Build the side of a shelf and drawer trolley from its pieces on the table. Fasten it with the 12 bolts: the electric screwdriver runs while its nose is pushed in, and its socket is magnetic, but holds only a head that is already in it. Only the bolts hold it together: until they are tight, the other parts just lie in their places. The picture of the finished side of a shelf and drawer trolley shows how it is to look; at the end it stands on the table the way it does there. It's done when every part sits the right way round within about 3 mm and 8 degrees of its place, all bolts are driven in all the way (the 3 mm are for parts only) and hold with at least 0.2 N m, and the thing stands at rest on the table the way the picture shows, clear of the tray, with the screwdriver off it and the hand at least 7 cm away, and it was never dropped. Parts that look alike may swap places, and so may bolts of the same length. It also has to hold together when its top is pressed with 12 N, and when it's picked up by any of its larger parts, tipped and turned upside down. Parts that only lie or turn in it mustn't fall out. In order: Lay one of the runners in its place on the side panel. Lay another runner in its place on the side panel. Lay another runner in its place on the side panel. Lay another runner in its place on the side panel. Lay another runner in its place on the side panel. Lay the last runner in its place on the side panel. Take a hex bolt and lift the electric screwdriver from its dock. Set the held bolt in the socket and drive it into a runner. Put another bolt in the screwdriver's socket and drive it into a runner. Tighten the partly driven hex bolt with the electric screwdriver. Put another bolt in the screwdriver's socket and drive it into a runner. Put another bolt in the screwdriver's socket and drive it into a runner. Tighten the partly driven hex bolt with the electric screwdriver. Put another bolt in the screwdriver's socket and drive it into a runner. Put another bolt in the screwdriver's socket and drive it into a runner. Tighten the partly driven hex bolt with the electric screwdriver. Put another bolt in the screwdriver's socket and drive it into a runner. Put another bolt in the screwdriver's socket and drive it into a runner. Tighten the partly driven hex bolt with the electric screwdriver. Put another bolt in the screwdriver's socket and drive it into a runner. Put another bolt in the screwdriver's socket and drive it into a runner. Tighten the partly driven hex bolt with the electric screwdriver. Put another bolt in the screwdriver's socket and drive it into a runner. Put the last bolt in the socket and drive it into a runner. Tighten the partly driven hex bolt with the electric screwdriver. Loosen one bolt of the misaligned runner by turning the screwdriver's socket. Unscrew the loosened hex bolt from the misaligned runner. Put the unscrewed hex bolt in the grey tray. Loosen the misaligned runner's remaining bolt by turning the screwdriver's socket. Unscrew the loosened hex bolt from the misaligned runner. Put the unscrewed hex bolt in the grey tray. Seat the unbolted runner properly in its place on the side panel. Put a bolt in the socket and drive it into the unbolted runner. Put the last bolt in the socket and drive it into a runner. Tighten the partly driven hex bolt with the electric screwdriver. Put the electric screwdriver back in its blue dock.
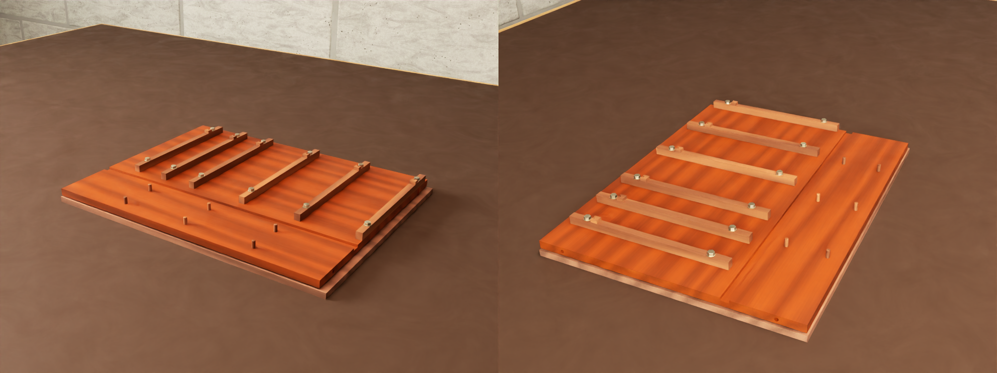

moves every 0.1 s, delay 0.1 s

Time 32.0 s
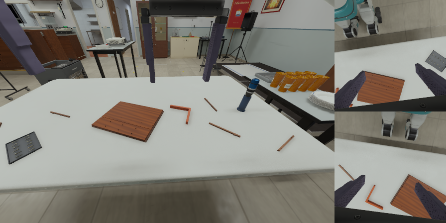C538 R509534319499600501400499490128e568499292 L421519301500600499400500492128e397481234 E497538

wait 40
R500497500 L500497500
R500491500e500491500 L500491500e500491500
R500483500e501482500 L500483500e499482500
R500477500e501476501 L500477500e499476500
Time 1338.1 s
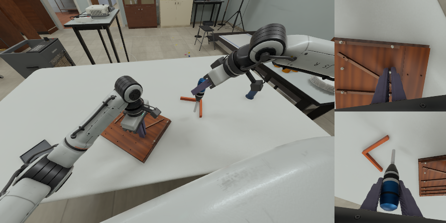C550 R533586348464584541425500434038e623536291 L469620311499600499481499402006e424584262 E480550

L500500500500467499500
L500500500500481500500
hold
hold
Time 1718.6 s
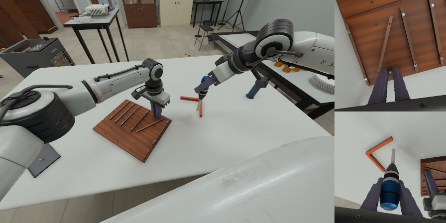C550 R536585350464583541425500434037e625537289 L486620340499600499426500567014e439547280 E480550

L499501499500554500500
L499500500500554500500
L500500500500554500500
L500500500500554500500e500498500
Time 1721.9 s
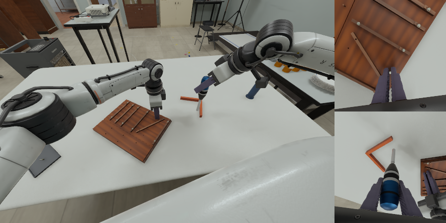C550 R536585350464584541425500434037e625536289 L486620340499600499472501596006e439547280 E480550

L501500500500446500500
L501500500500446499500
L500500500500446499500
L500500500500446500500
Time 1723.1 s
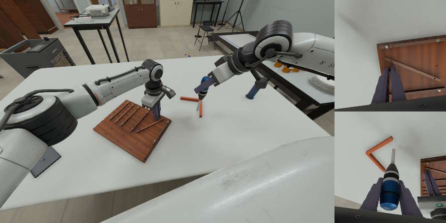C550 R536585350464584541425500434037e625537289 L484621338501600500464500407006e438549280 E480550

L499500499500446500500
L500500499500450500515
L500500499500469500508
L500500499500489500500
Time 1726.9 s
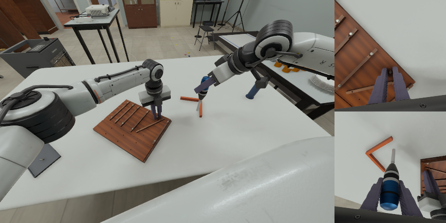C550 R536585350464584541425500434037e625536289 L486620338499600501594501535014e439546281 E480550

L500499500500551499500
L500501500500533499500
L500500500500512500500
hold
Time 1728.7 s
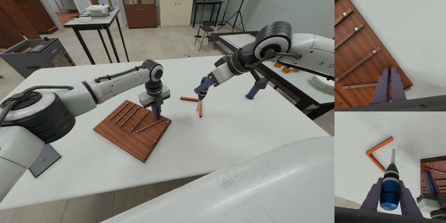C550 R536586350464584541425500434037e625537289 L487621338499600500577501564006e439547281 E480550

L500500499501447500500e498499500
L500500499500447500500
L500500499500446500500
L500500499500446500500
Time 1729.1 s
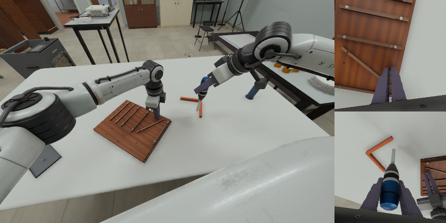C550 R536586350464584541425500434037e625537289 L486621339499600500505500600006e439548280 E480550

L500500499500446500500e500499500
L500500499499446499500
L500500499499446499500
L500500499500446500500e500500500
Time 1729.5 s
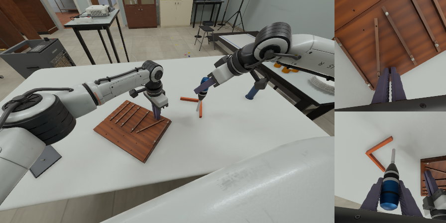C550 R536586350464584541425500434037e625537289 L485621340499600499430500571006e438548280 E480550

L500500499500446500500
L500500499500446500500
L500500499499446500500e500500501
Re500503500 L500500499499447500500
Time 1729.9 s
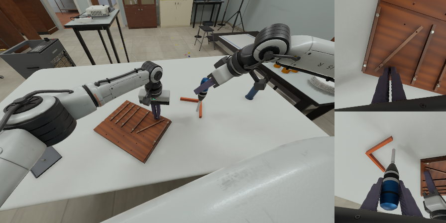C550 R536587350464584541425500434037e625537289 L484622340500600500400500496006e438549280 E480550

L501500499500447500500
L501500500500446500500
L500500500500446499500
L500500500500446499500
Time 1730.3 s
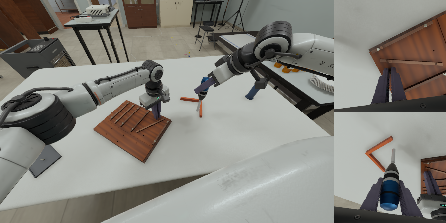C550 R536585350464584541425500434037e625536289 L484621339500600500435500424006e439548281 E480550

L500500500501446500500
L500500500500446500500
L500500500500449500515e500499500
L500500500500467500508
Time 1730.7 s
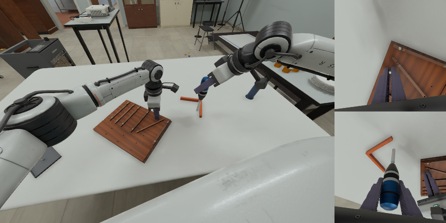C550 R536586350464584541425500434037e625536289 L484621338501600500513500401006e438550280 E480550

L500500500500488500500
hold
hold
hold
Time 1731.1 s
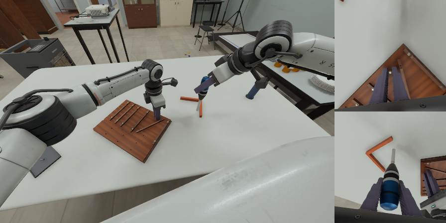C550 R536585350464584541425500434037e625536289 L485621337501600500542500409014e438549280 E480550

hold
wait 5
L500500500500514500500
L500500500500536500500
L500500500500550500500
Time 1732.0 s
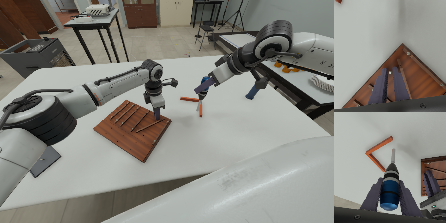C550 R536585350464584541425500434037e625536289 L484621337501600500533500406014e438549280 E480550

L500500500500554500500e499497500
L500500500500554500500
L500499500500554500500
L500500499500554500500
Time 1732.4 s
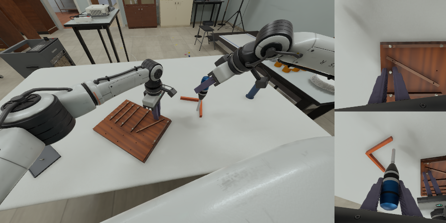C550 R536585350464584541425500434037e625536289 L484620338501600500456500410014e438548280 E480550

L500500499500554500500e500497500
L500500500500554500500
L500500501500553500500
L500501500500553500500
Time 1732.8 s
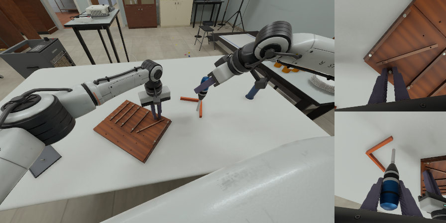C550 R536586350464584541425500434037e625536289 L484621340501600499404501472014e438548280 E480550

L500499500500554500500e501497501
L499499500500554500500
L499499500500554500500
L500500499500554500500e501498500
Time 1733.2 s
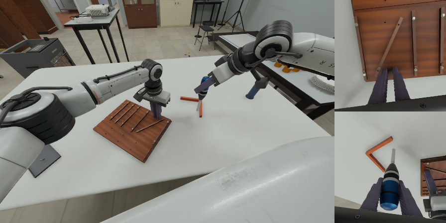C550 R536585350464584541425500434037e625536289 L485620340500600499415501552014e438547280 E480550

L500501500500554500500
L500501500500554500500
L500500500500554500500
L500499500501554500500e499497501
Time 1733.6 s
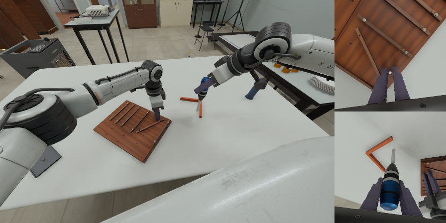C550 R536586350464584541425500434037e625537289 L486622340499600499481501598014e439548280 E480550

L500500500501554500500
L499500500500553500500
L500500500500553500500
L500500500500554500500e500497500
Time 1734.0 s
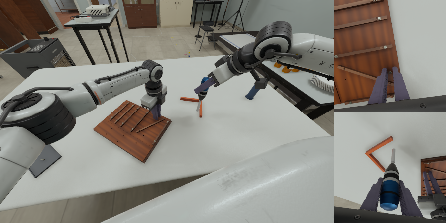C550 R536586350464584541425500434037e625536289 L486621338499600500559501581014e439548280 E480550

L500500500500554500500
L500500500500554500500
L500500500500554500500
L500500500500539500500
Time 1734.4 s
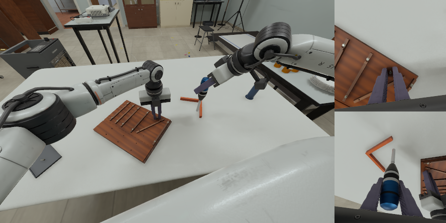C550 R536586350464584541425500434037e625537289 L486621337499600501599501510014e439548280 E480550

L500500500500517500500
hold
L500500500500500500486
hold
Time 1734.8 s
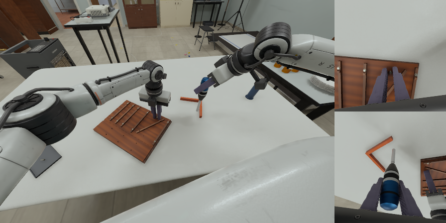C550 R536586350464584541425500434037e625537289 L486621337499600501597501475014e439548280 E480550

hold
hold
hold
L500500500500485500500e499497501
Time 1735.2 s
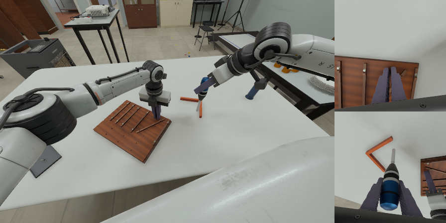C550 R536586350464584541425500434037e625537289 L486621337499600501597501475006e439548280 E480550

Re500501500 L500500500500463500500
L500500500500450500500
L500499500500447500500
L500499499500447500500
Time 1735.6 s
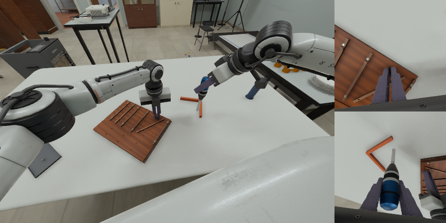C550 R536586350464584541425500434037e625536289 L486621338499600500595501532006e439546281 E480550

L500499499500446500500
L500499499500446500500
L500499499500446500500
L501499499500446500500e500498500
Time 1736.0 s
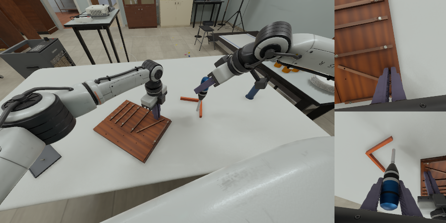C550 R536586350464584541425500434037e625536289 L487621339499600500541501591006e439548280 E480550

L501499499500446500500
L501499499500446500500
L501499499500446500500
L501499500500446500500e500499500
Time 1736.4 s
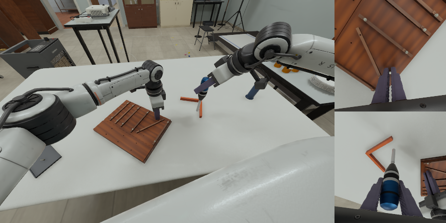C550 R536586350464584541425500434037e625536289 L486621340499600499460500592006e438548280 E480550

L501499500500446500500
L501499500500447500500
L500499500500447499500e498499500
L500499500500446499500
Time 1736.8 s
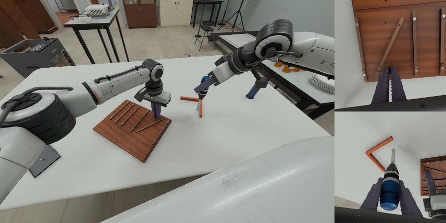C550 R536585350464584541425500434037e625536289 L485620340499600499406500533006e439548280 E480550

L500499500500446500500
L500499500500446500500
L500499500500446500500e499499500
L500499500500446500500
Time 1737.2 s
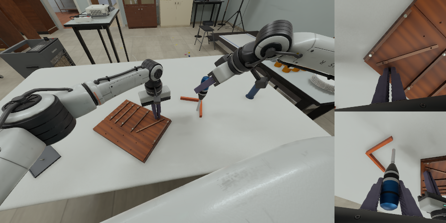C550 R536585350464584541425500434037e625536289 L484620339501600499412500452006e438548280 E480550

L500500500500446500500
L499500500501446500500
L499500500501446500500e498500499
L499500500500446500500
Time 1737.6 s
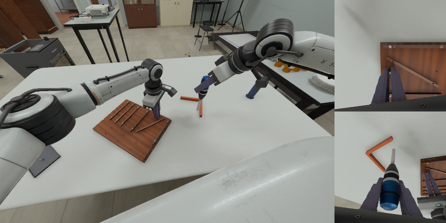C550 R536585350464584541425500434037e625536289 L484620338501600501476501403006e438549280 E480550

L499500500500446500514
L499500500500461500508
L499500500500483500500
hold
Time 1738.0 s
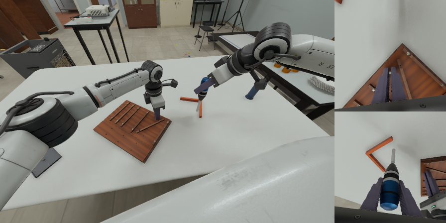C550 R536586350464584541425500434037e625536289 L484621337501600501540500409009e438550280 E480550

hold
hold
hold
hold
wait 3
